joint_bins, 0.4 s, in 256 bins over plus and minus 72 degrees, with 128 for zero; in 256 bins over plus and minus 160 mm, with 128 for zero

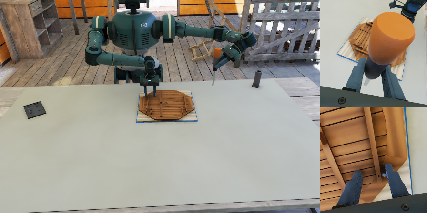R joints 83 0 -102 97 -98 80 -79, 331 83 33, -1 0 -100, -4 -100 1, 41. L joints 35 82 -21 77 -45 98 -80, 406 442 247, 13 -79 -60, -99 -17 1, 29. Torso joints 326. Base. Camera 1610 95 793, -83 3 -55, 5 100 -1

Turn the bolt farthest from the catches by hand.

128 128 128 128 128 128 128 92 128 128 128 128 128 128 128 0 128 128 128 128
